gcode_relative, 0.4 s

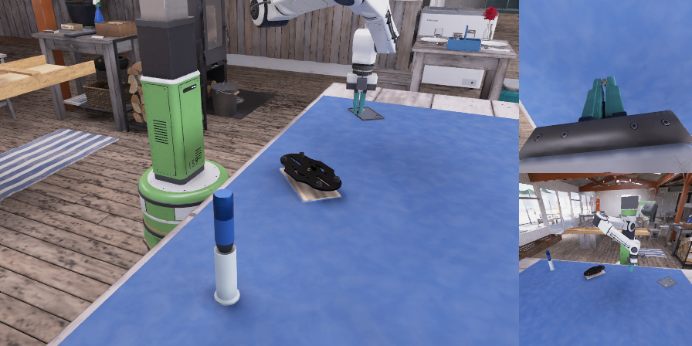R 636 56 118, 2 -6 -100, 97 23 0, 8. Base. Camera 891 -1287 557, -37 81 -46, 91 42 0

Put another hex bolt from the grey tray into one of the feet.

G91 G1 X-16.7 Y-93.0 Z3.0 A6.6 B1.6 C-5.1 S0.1
